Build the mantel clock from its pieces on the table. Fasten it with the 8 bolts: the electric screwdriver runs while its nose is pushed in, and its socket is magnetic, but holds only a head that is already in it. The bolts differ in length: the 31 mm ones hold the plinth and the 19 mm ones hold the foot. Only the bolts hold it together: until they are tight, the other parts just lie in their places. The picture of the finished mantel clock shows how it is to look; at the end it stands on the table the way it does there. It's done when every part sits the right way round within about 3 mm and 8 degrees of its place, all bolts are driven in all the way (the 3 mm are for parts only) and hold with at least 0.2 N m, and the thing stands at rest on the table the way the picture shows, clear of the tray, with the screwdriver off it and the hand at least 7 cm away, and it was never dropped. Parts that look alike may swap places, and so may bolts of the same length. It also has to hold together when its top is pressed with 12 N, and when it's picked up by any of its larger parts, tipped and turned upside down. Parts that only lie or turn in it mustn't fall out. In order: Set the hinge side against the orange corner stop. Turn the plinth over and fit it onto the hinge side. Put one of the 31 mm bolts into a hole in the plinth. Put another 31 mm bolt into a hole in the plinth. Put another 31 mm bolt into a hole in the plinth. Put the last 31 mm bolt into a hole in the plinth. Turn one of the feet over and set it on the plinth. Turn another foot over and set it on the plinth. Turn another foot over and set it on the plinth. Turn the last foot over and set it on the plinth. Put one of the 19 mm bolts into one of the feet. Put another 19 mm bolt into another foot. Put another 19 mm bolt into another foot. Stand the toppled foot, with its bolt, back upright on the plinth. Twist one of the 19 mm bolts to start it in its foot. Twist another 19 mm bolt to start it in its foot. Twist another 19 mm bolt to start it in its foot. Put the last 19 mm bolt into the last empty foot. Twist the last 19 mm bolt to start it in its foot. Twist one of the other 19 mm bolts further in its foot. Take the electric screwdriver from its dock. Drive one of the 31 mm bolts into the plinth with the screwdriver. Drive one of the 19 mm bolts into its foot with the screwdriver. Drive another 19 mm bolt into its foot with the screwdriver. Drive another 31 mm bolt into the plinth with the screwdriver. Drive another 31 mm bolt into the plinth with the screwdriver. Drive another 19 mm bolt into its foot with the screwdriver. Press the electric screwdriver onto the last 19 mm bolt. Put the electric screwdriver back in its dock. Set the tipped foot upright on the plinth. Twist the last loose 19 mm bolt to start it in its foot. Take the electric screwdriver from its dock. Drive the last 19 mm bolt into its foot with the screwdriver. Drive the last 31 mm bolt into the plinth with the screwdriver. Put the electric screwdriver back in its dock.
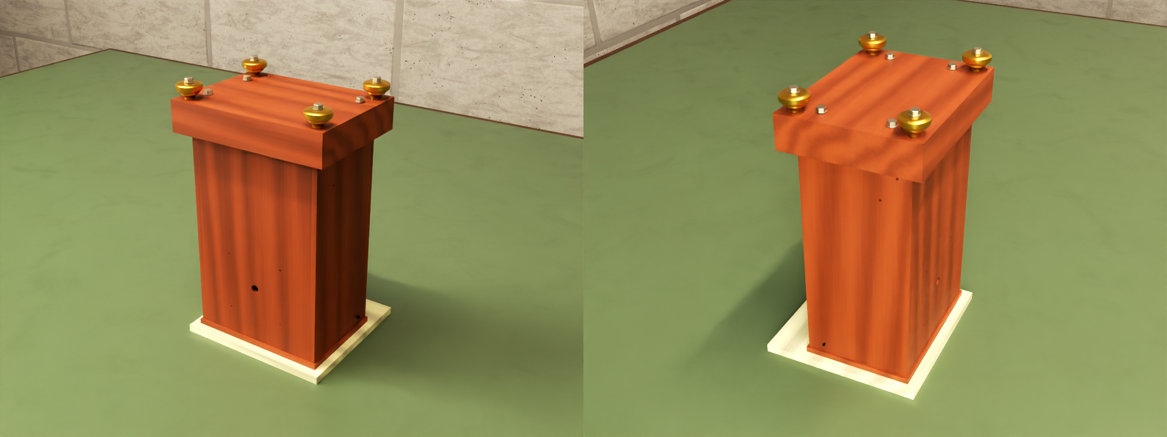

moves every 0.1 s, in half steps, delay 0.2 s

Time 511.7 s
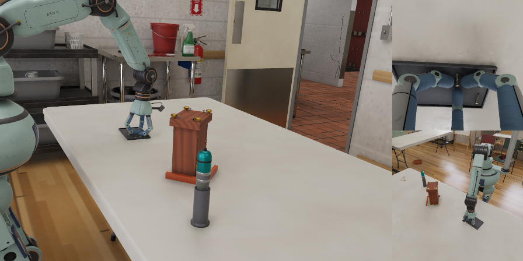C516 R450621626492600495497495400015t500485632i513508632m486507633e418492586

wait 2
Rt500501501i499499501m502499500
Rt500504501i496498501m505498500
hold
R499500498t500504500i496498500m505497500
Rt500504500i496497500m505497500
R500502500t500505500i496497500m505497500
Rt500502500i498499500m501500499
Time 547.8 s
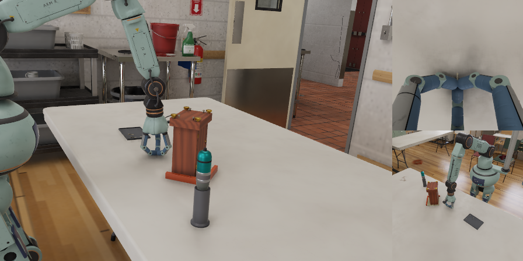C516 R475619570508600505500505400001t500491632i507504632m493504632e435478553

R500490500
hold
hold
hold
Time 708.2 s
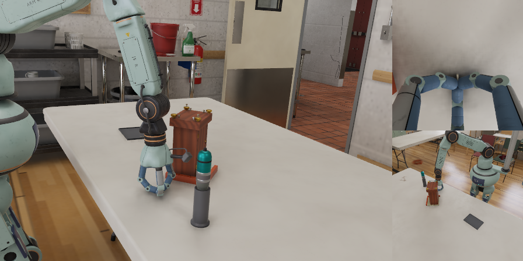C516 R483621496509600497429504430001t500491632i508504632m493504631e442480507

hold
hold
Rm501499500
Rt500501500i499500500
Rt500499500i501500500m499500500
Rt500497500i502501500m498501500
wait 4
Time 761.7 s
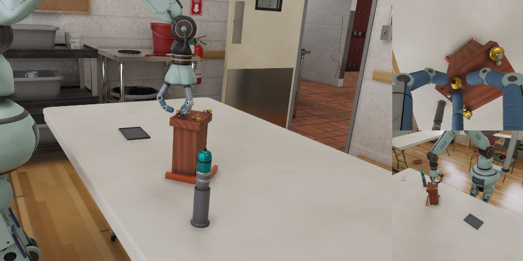C516 R494571533500600500600500501032t500476633i521512633m480512633e426455528

hold
R502500499
R503500501
R504500500
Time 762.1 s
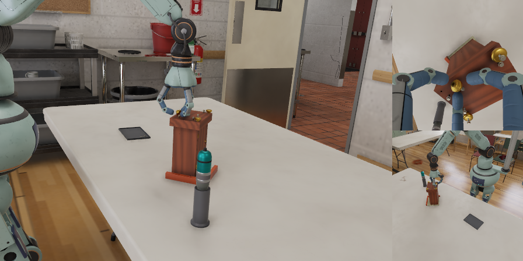C516 R494572533500600500600500501032t500476633i521512633m480512633e426455528

R505500502
R505500502
R505500502
R507500501
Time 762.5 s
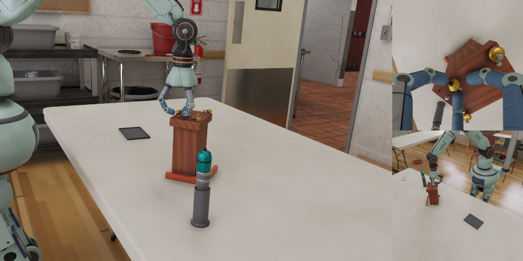C516 R495572534500600500600500501032t500476633i521512633m480512633e427456528

R507500501
R505500502
R505500502
R507500501
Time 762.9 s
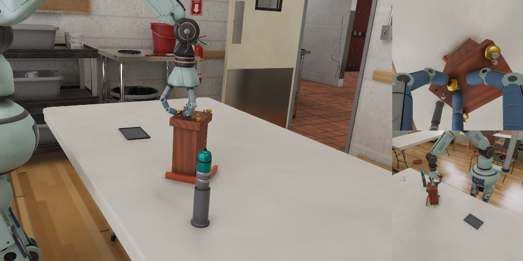C516 R496572534500600500600500501032t500476633i521512633m480512633e427457529

R507500501
R507500501
R507500501
R507500501
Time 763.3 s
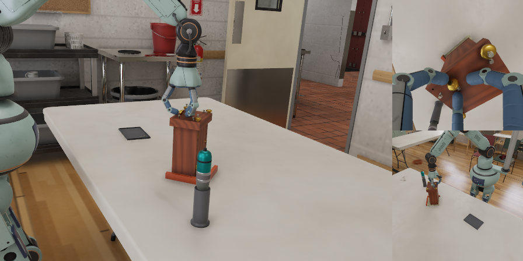C516 R498572534500600500600500501032t500476633i521512633m480512633e428458529

R507500501
R505500502
R505500502
R505500502
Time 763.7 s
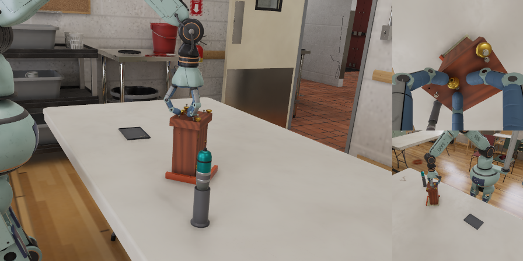C516 R499572535500600500600500501032t500476633i521512633m480512633e429459529

R504500500
R504500500
hold
hold
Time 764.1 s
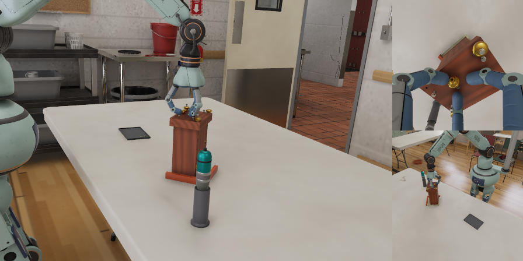C516 R500572535500600500600500501032t500476633i521512633m480512633e430459529

hold
hold
hold
hold
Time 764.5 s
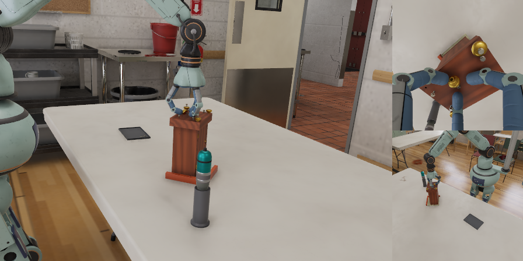C516 R500572535500600500600500501032t500476633i521512633m480512633e430459529

hold
hold
hold
hold
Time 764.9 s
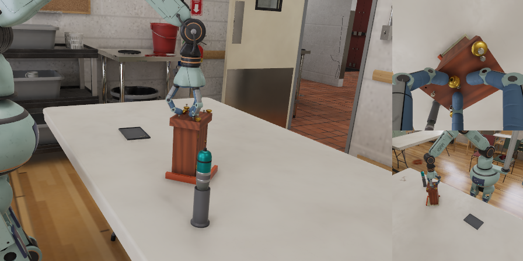C516 R500572535500600500600500501032t500476633i521512633m480512633e430459529

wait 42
R500500500501502502500
R500500500502508504500
R500500500502514504500
R500500500502518506500
R498500501502522510500
R499500503503526512500
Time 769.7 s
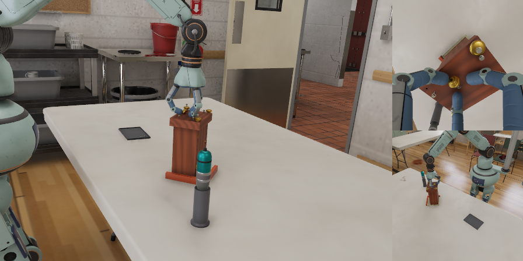C516 R500572535497600501600503494032t500476633i521512633m480512633e431460529

R499500503503528512500
R498498501503528512500
R497498499505528511500
R497500499505526511500
